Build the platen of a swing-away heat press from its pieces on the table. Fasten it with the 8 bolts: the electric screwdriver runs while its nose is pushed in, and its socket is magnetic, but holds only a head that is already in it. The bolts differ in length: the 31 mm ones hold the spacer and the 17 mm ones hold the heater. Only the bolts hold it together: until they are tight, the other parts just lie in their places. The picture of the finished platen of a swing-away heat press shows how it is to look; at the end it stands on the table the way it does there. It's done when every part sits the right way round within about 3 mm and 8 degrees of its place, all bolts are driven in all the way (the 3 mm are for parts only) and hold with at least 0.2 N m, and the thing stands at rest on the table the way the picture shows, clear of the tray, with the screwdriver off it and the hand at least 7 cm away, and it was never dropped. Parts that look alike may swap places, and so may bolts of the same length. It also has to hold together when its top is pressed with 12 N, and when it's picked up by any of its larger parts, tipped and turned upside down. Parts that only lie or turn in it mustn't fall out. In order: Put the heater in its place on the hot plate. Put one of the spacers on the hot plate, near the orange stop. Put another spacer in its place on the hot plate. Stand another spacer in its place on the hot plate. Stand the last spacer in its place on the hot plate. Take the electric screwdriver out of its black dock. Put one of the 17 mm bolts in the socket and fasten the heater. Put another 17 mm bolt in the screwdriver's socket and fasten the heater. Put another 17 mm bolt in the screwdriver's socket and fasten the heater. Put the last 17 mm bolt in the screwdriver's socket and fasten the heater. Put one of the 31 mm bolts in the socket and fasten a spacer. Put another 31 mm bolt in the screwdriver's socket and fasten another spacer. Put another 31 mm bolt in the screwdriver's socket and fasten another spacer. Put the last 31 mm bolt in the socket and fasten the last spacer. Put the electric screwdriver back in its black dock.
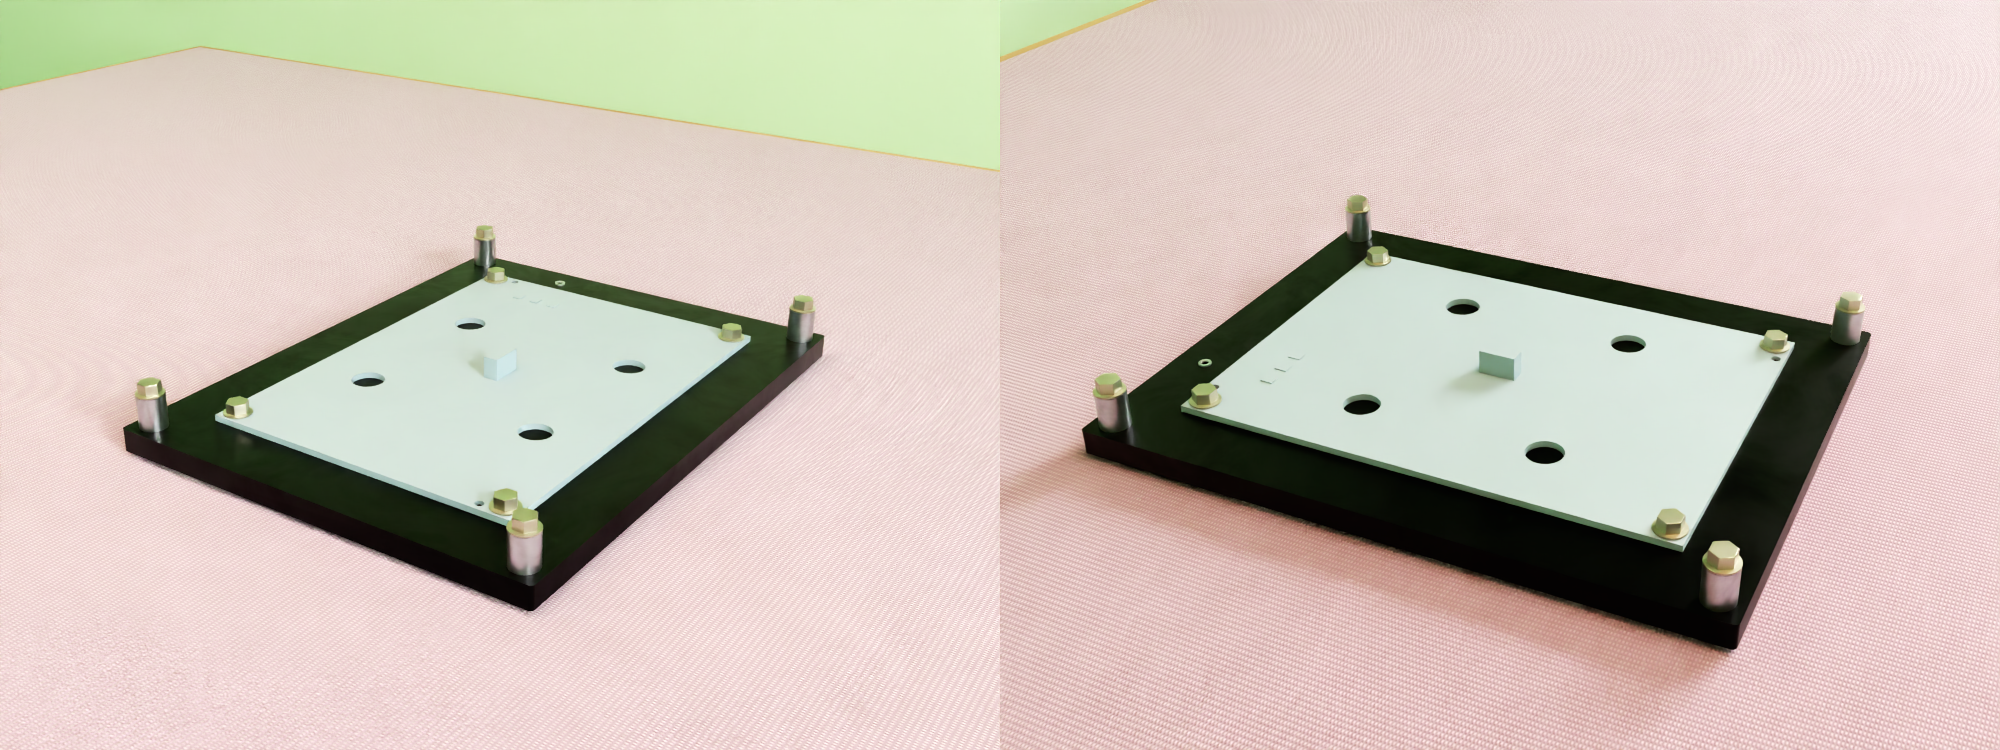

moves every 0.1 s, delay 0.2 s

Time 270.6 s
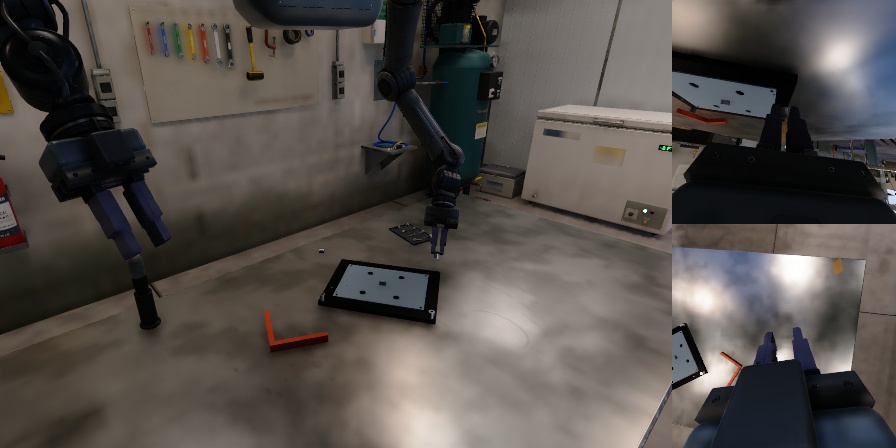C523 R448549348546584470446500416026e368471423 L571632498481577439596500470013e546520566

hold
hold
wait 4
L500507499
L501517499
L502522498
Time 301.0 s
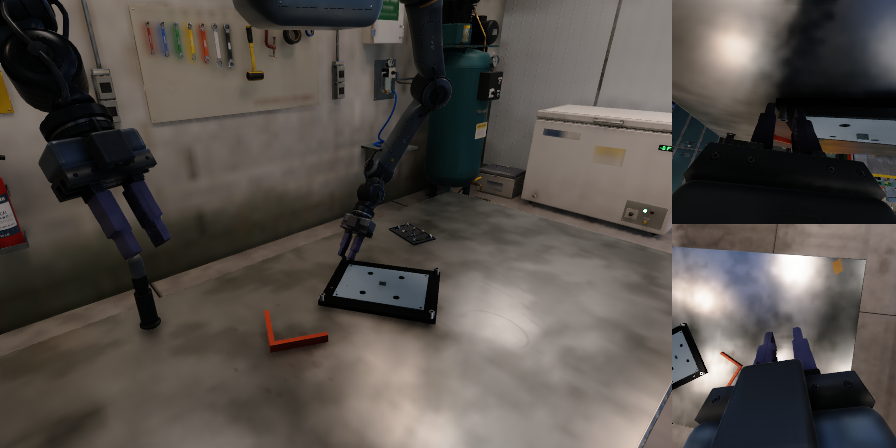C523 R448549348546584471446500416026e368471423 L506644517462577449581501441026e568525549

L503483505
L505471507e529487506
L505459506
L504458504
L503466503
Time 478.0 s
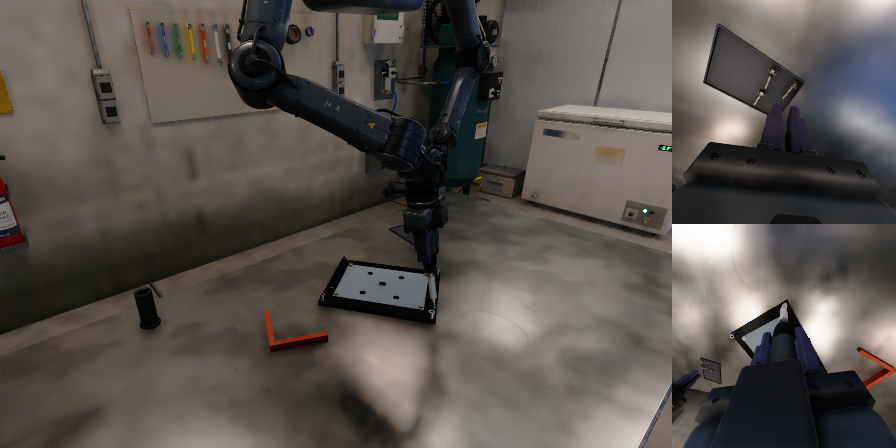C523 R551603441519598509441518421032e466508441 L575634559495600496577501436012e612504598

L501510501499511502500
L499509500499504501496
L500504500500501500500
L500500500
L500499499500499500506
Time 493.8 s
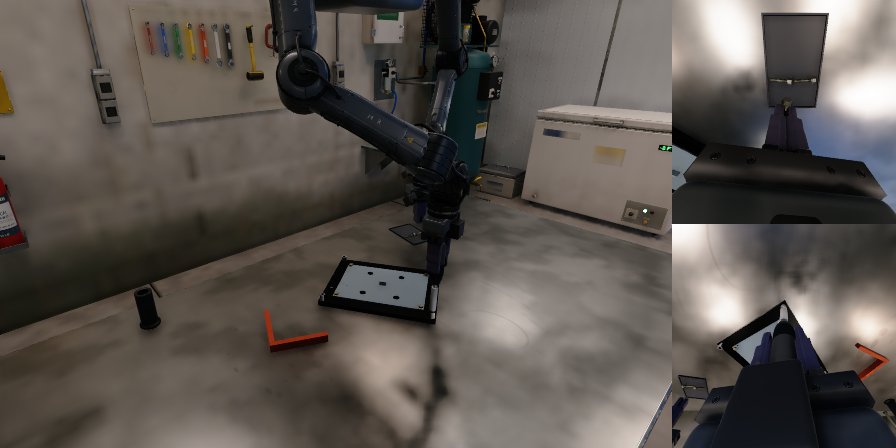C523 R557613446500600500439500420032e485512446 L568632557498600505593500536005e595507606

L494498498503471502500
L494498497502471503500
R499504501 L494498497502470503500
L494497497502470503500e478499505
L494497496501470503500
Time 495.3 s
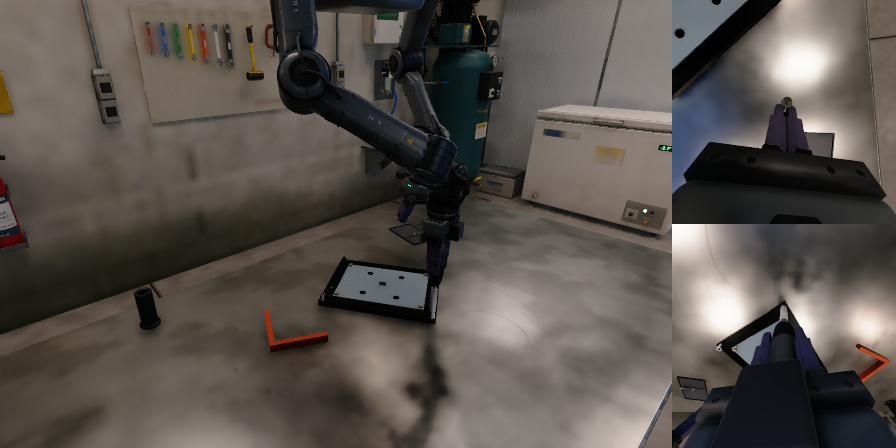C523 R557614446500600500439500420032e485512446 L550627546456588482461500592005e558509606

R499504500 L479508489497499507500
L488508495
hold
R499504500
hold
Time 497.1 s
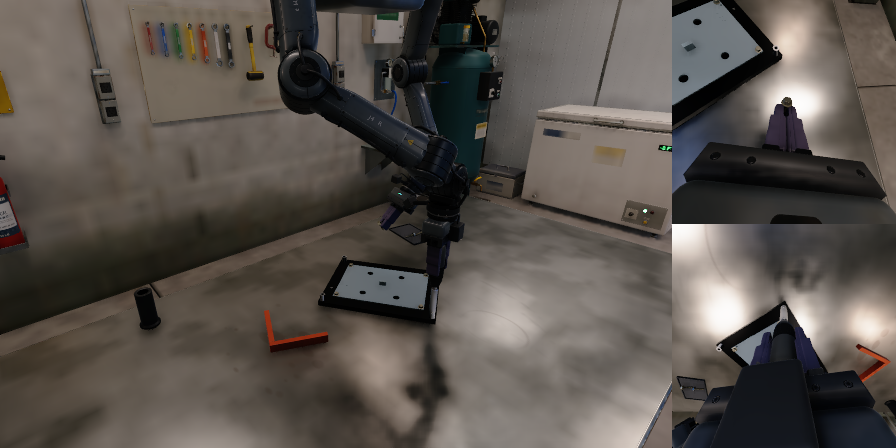C523 R557615446500600500439500420032e486512446 L536629539439573470456500590005e560515595

R491475494503500493500
R487470493505500490500
R485469497506500488500
R484476508505500490500e459490495
R484486523505501492500
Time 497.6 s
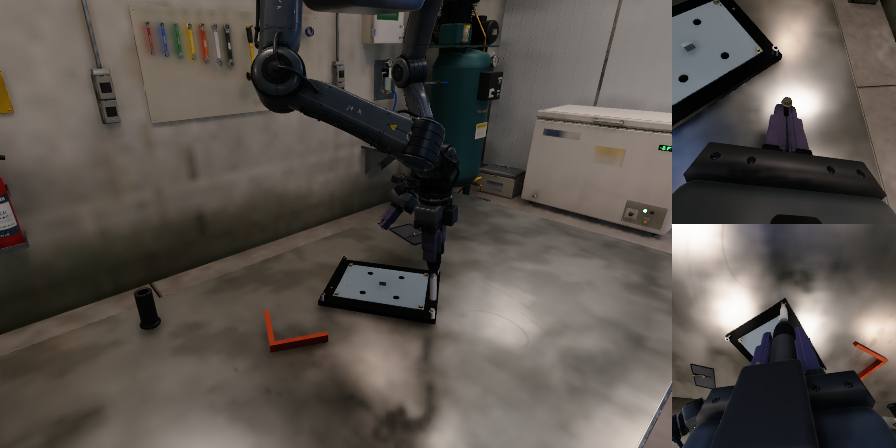C523 R553603444510599504440510421032e472510443 L536629539439573471456500590005e560515595

R484493538504501493500
R481497547503501494500
R479499551503500494500
R479499552504500494500
R481498551504501494500e471493515
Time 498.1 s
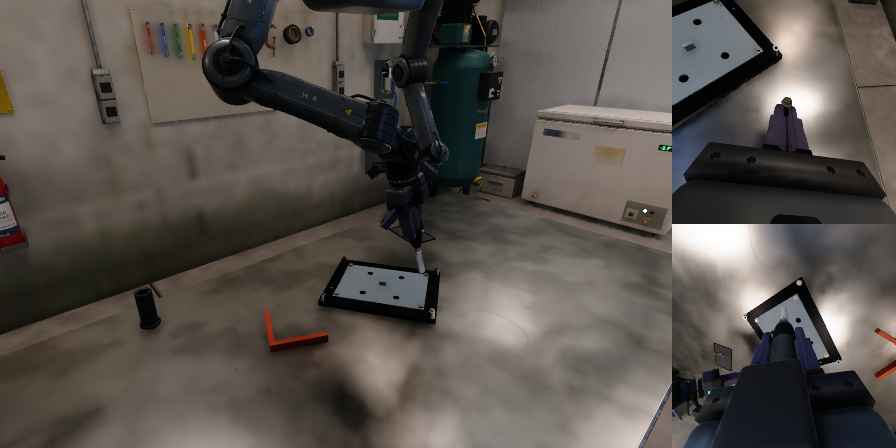C523 R543595459526596512442525423032e451507446 L536629539438573471456499590005e560515595

R482498551503501494500
R482497550503501494500
R481496551504501494500
R481497551503501494500
R482498551503502494500
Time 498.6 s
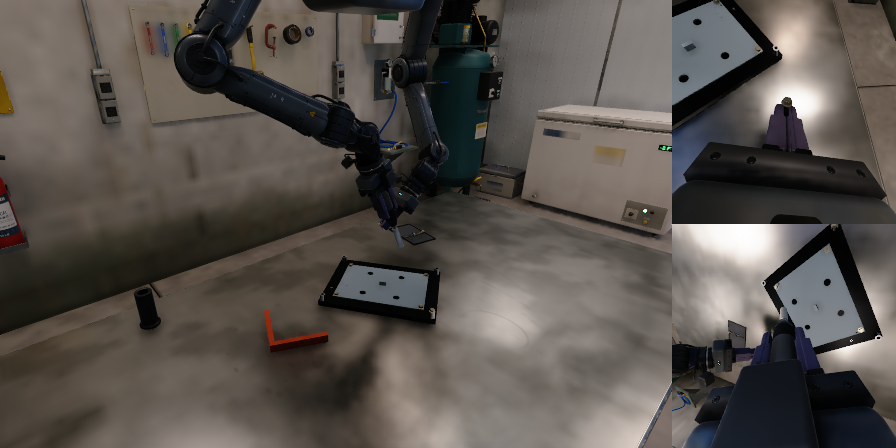C523 R532594487536591518444537426032e435504455 L536629539438573471456500590005e560515595

R482498552504502494500e486496521
R481498550503501495500
R483499544503501495500
R487501536503501496500
R496506524
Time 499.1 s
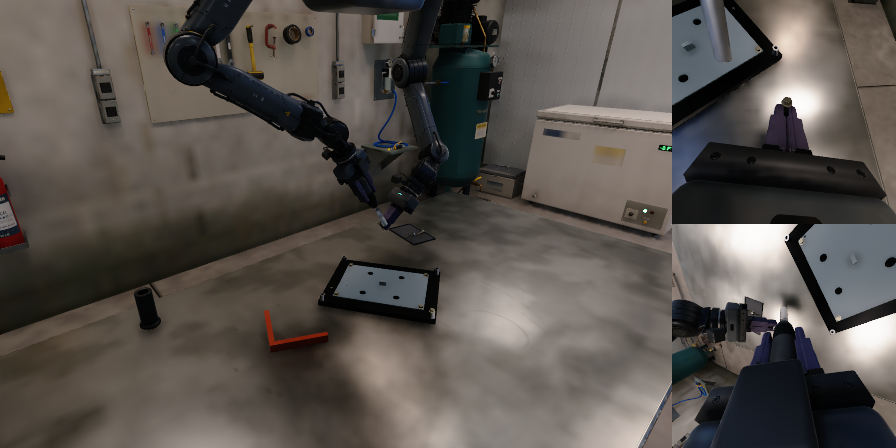C523 R523593513546586523446547430032e426501467 L536629539439573471456499590005e560515595

R502509513501500499500
R503505505
hold
hold
hold
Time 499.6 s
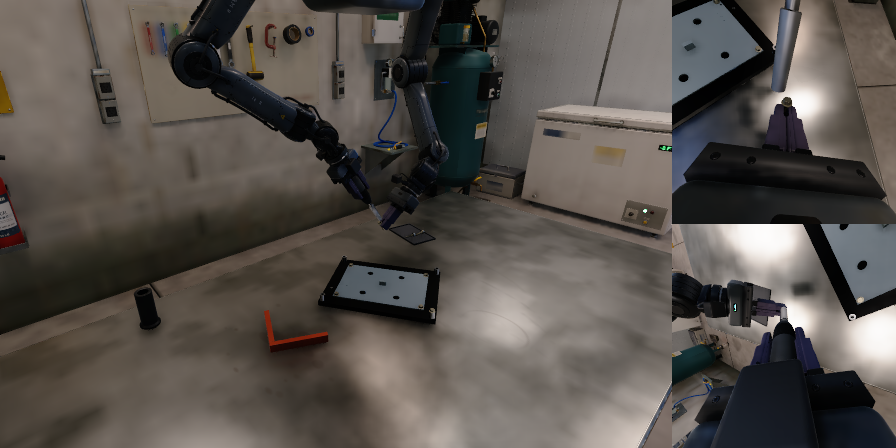C523 R519596528550583525448552432032e425502475 L536629539439573471456500590005e560515595

hold
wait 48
L500499499499501500500
L501498497495504498500
L503497494492506495500
L503496495491507495500
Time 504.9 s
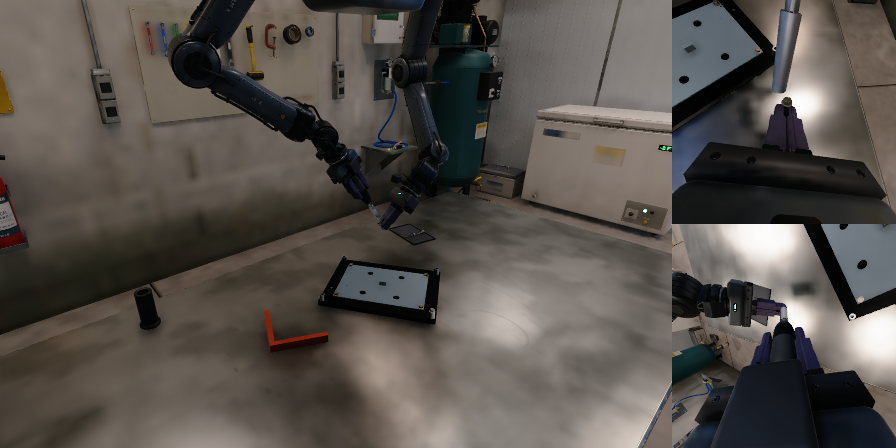C523 R519596528550583525448552432032e425502475 L536629539438573470458501591005e560515595

L502496495490507495500
L502496495490507496500
L501495495491507497500
L500495496494504498500
L498495498498501499500
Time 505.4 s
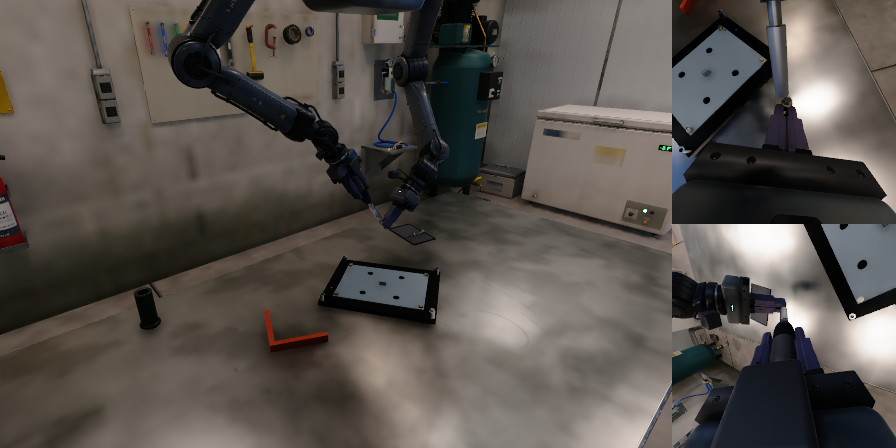C523 R519596528550583525448552432032e425502475 L537627536441572465471522593005e561514598

L497496499
R500499500499499499500 L499497498
R500500500496495498500 L499498498502499501500
R500500500492488496500 L499498498503498502500
R500501499486477493500 L499498498503497502500
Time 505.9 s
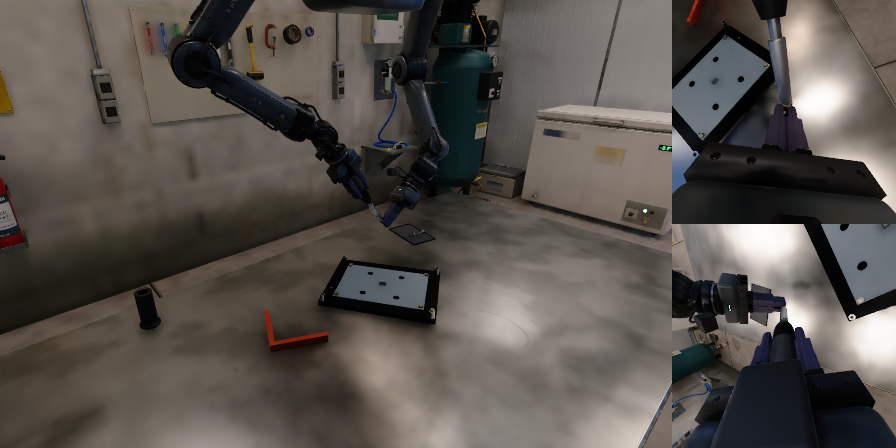C523 R519596528550583525450551430032e425502474 L537625535441572464473525593005e560513599

R500501499482469491500e509504484 L499499499503497502500
R500501500480467491500 L499499500503498502500
R501501500480467490500 L499499499503498502500
R501501501480467490500 L499499500503497502500
R500500501481468491500 L499499500503497502500
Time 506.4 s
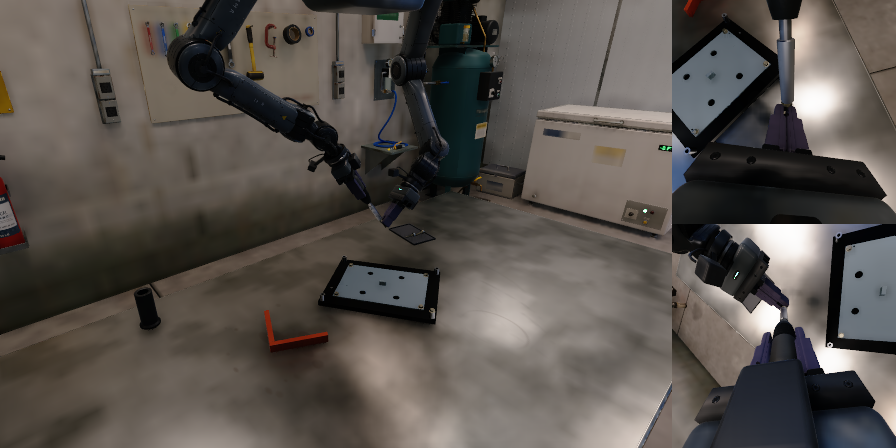C523 R519596527550583525493533406032e428503468 L537625534441573466469518593005e559513598

R500500501484474493500 L499499501502498502500
R500500500491484496500 L500499500502499502500
R500500501502502501500 L500499500502499501500
R500500501511517505500e498500504 L500499500501499501500
R500500502516525508500 L499499501501499501500
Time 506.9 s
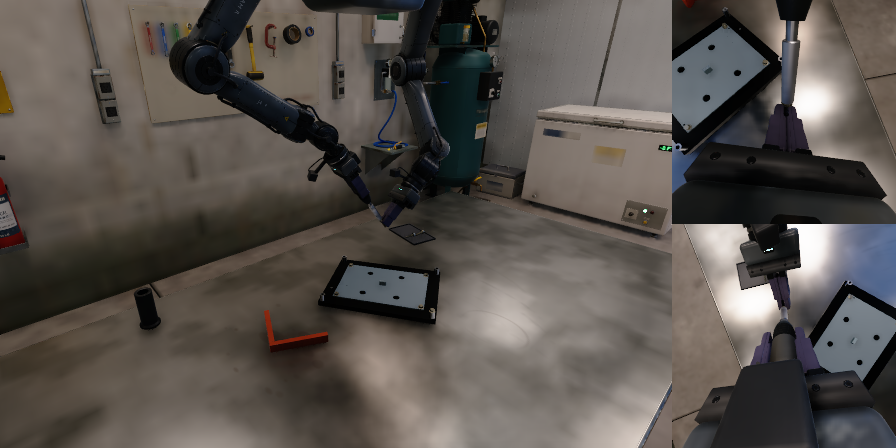C523 R519596527550583525543501410032e432504463 L537625535440573468464512593005e559513598

R501500501518529509500 L500499500502498501500
R500500500519530509500 L500499500502498502500
R500500501519529508500 L499499501503498502500
R500500500518529509500 L500500501503497502500
R500500501517528509500 L499500501503497502500
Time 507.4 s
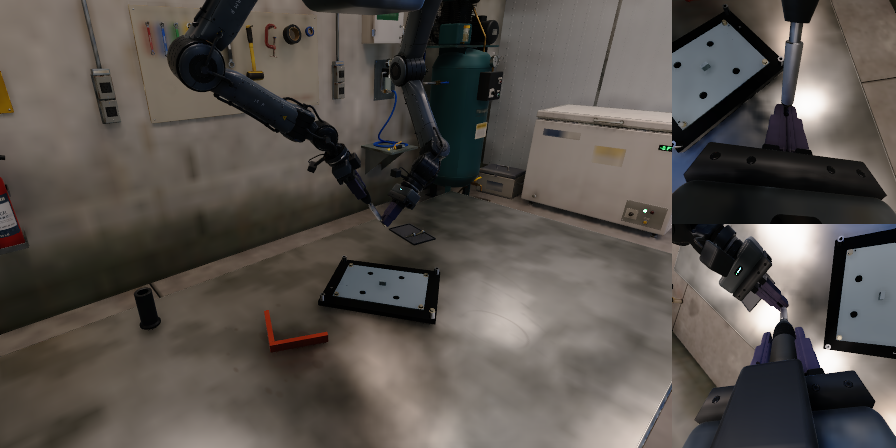C523 R519596527550583525497530405032e428503468 L536624535439573468462508592005e558513597

R501500501515524507500 L499500502504497502500
R501500500511518505500 L499499501504497502500
R500499499506509502500
hold
R500500500500500500500
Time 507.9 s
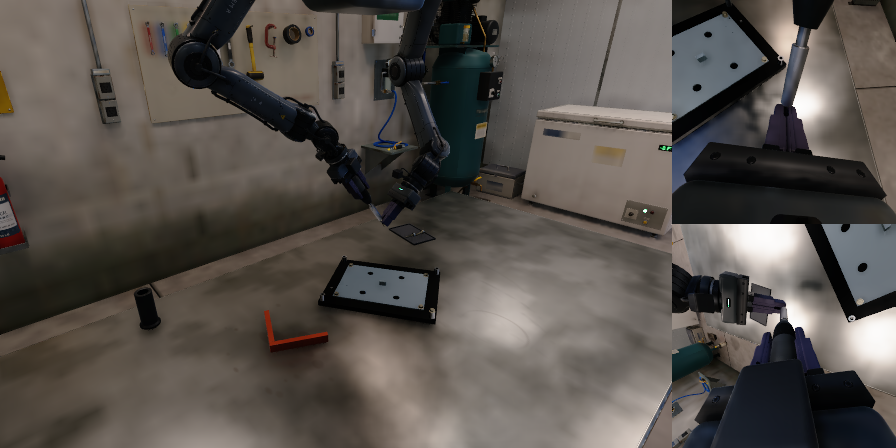C523 R519596528550583525449552432032e425502475 L536624536439573470456500590005e557514597

R501500500
hold
L500500500
hold
hold
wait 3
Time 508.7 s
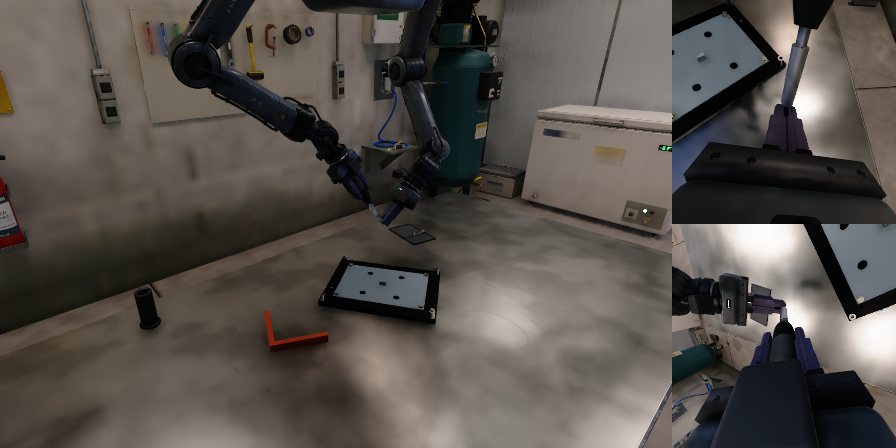C523 R519596527550583525448552432032e425502475 L536624536438573470456500590005e557514597

R500499500
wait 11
L500501500501500500514
hold
L500500500
hold
hold
L506501506
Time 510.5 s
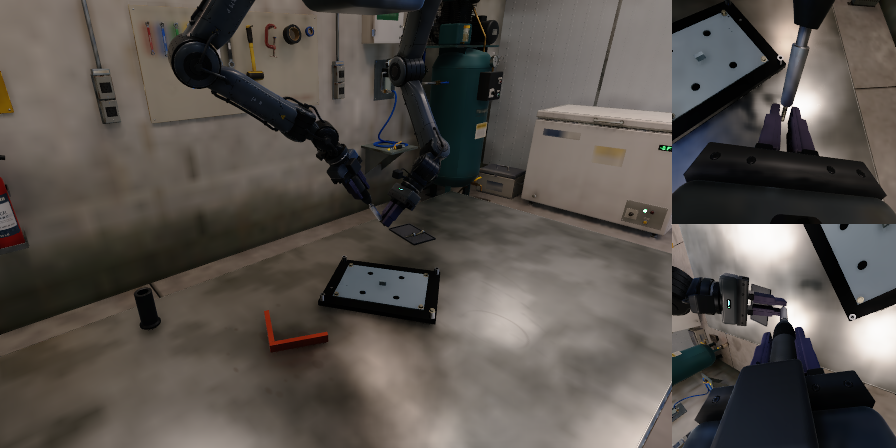C523 R519596527550583525448552432032e425502475 L536625536438573471456499590014e557514596

L515502514500501498500
R492499494498499503500 L520503521502507493500
R481498485495498509500e495493490 L519504524505514487497e509492517
R470497477492497514500 L517505521506518482507
R464497472490496517500 L517505519505521479500
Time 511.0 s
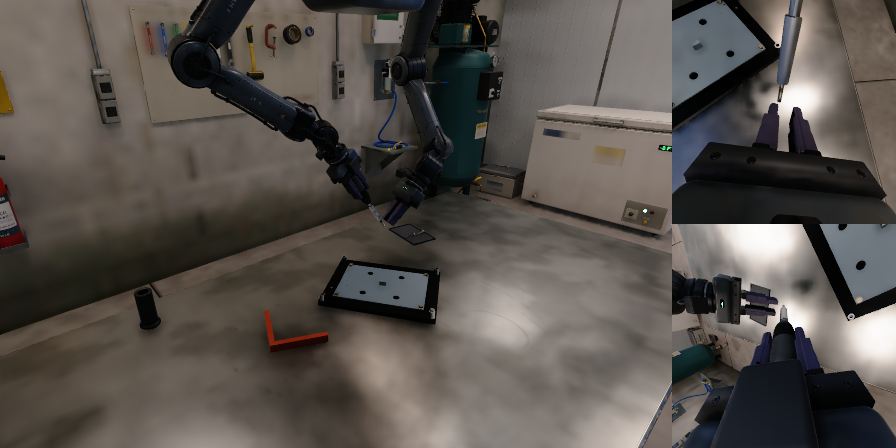C523 R518596527548584524447550431032e425502474 L542625542441577475461500592019e560513600

R466502474491497516500 L514504517504523479500
R473510480493498512500 L514504514502524481500
R484516487495499508500 L514504512500526484500
R493518493 L511504510498528487500
R498513498499500501500 L509503507498529491503e530501500
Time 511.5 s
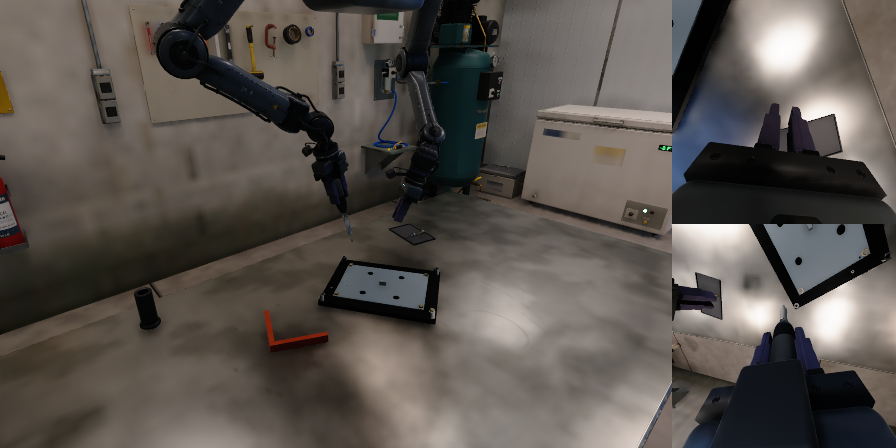C523 R501597513522597512442523422032e421497469 L550628552468595501501500600016e565508609

L507503506498530494500
L507503504498531496494
L505503504498531497500
L505503503497530497500
L505503504497530497500
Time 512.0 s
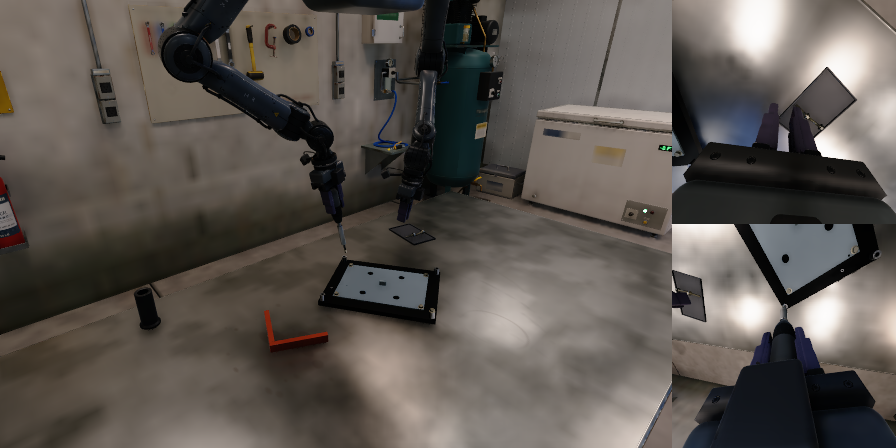C523 R499603512519598509441519421032e423499470 L555630556486599509550500587019e580508609

L504503504497531498500
L504502503497531499500
L504502503497530499500
L504503502496530499500
L504503502496530500500e520499489
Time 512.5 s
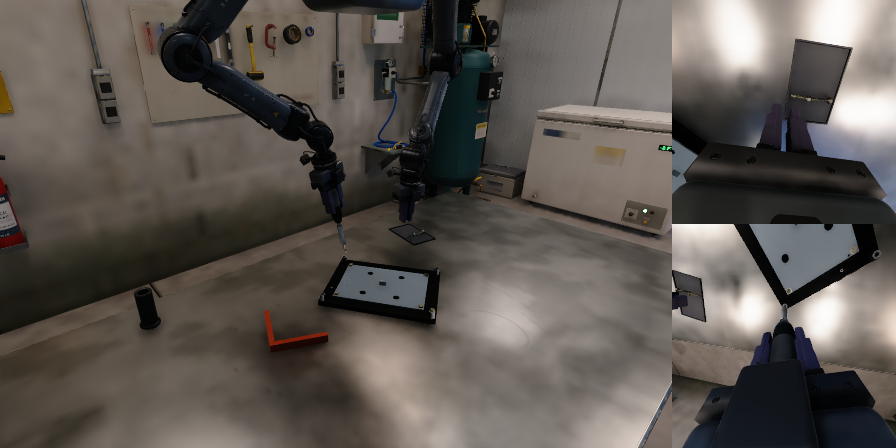C523 R499603512519598509441519421032e423499470 L558631558497600508593500537013e592509605

L504503503496530500500
L504503503496530500500
L502502503496531501503
L503502503496531502500
L503502503497530502500
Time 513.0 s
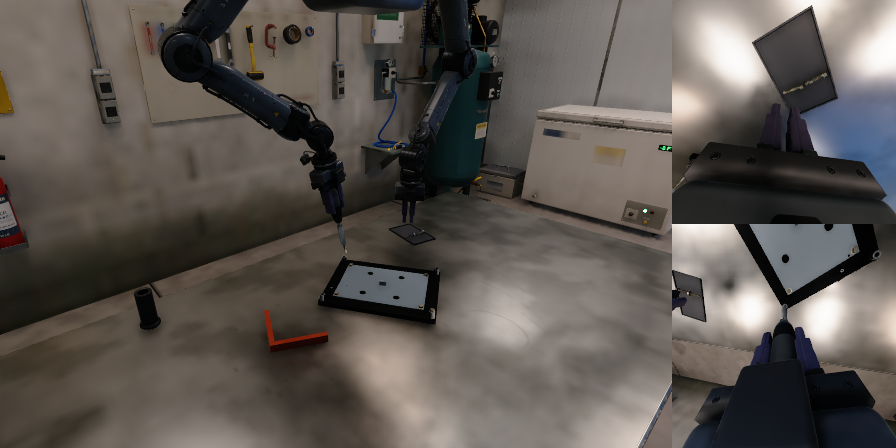C523 R499603512519598509441519421032e423499470 L560633560500600501598500479013e602508599

L502502503497530502500
L502502503497530503503
L503502504497529503495e515498487
L503503503498527503500
L501506502499520502500
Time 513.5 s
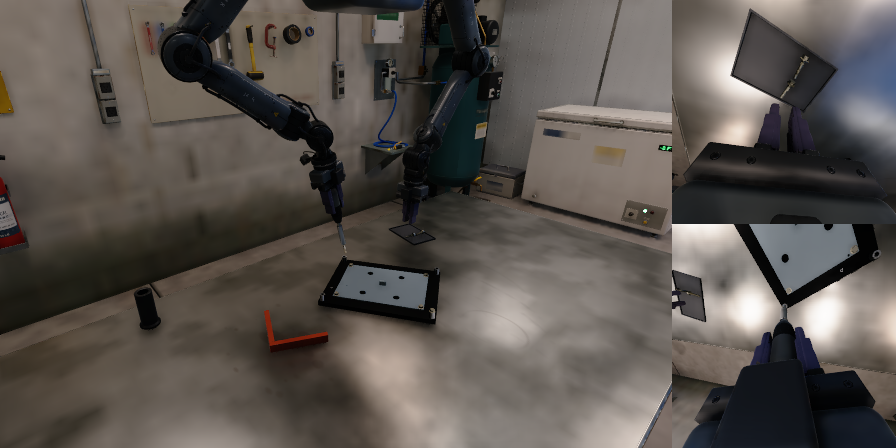C523 R499603512519598509441519421032e423499470 L561634561495600496573501432016e609507595

L499511501499511501500
L498509501500505501500
L500504500
hold
hold
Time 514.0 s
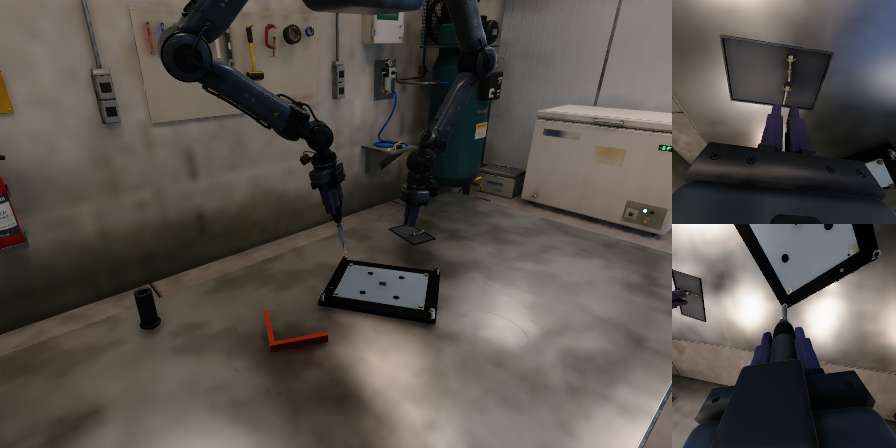C523 R499603512519598509441519421032e423499470 L562638563489599496543501410011e612508589

hold
hold
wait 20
R499501500 L500504500
R498506502 L500513499
R498509503 L499518499
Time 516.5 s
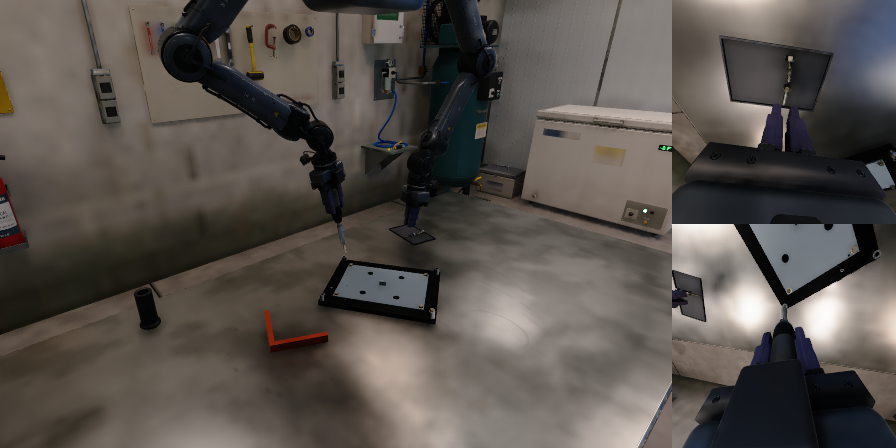C523 R499603512519598509441519421032e423499470 L562638563489599496543501410011e612508589

R498508502 L499514500
R499505501 L500509500
R500503500 L500507500
R500502500 L500506500
L500506500
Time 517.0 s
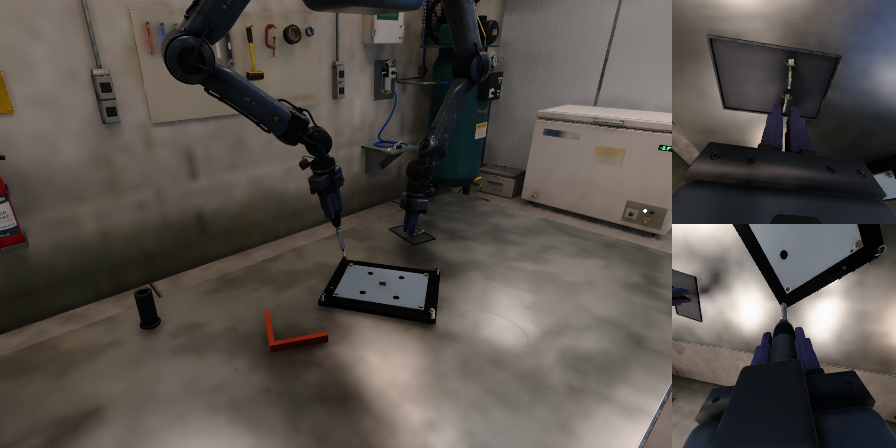C523 R498607513519598509441519421032e424500472 L562645563489599496543501410011e607511586

R499500499 L500506500
R498499499 L500504501
R500499500500500502500 L501503500
R506499503498500505500
R510498505496500507500 L501500500500500500489
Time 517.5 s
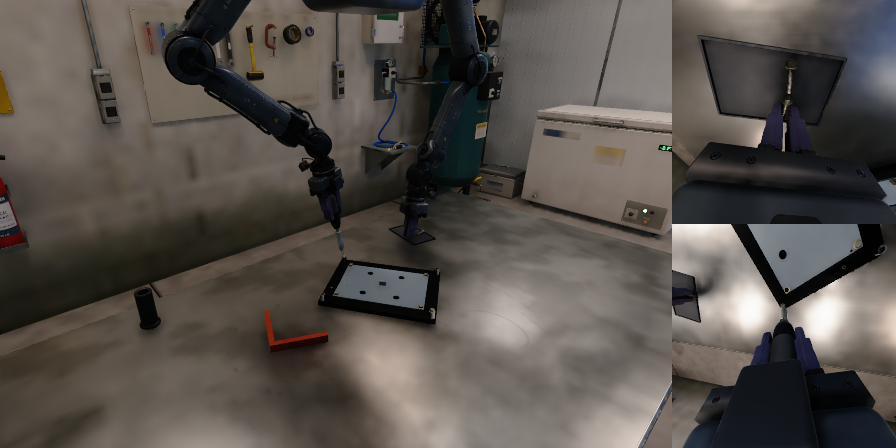C523 R498608512519598509441519421032e424500472 L562648563489599496543501410011e604513584

R511498506496500508500e517514508 L501500501
R511499505496500508500
R512500504496500508500
R510500505497500506500
R505500503499500503500
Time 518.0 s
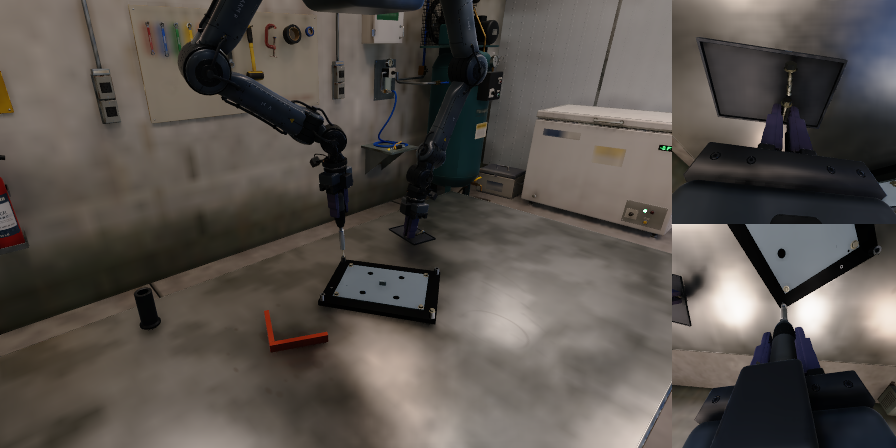C523 R502607514506600503440506421032e431507476 L562649563489599496543501410007e604513584

L499500500
hold
hold
hold
hold
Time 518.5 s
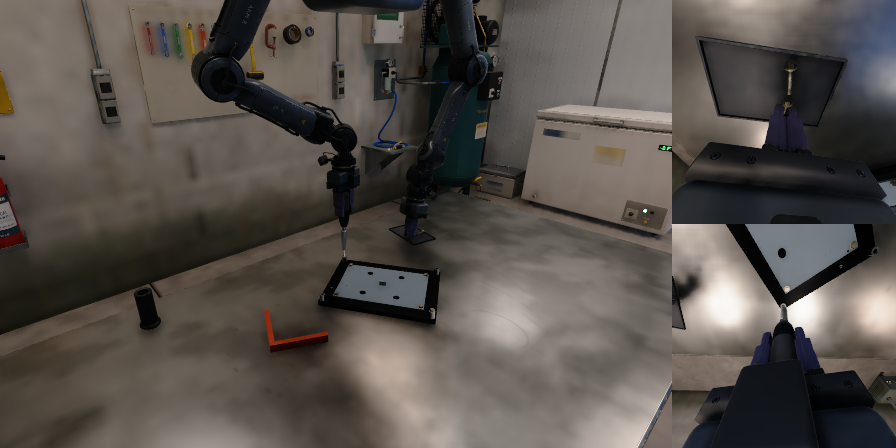C523 R505608516500600500439500421032e436510478 L562649563489599496543501410005e604513584

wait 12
R501501501
R501503502
R501504502
R500504501
R500503501
R500502500
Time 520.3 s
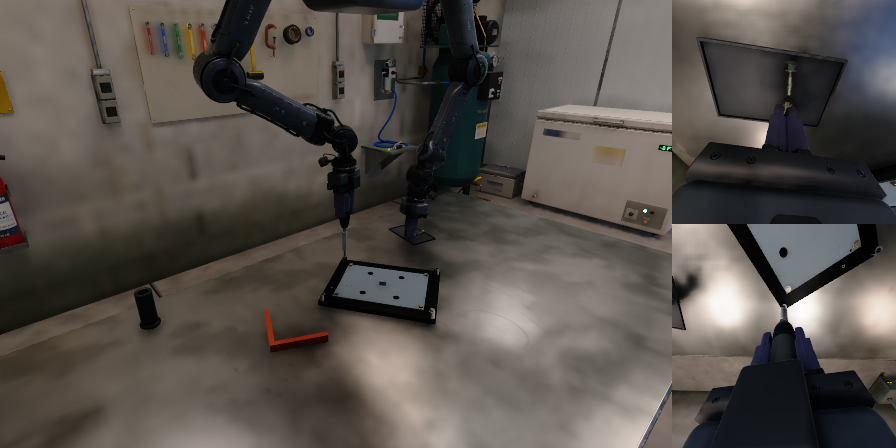C523 R505609516500600500439500421032e437510479 L562649563489599496543501410005e604513584

R500502499
R499502498500500500500
R499503498
R498503498
R498503497
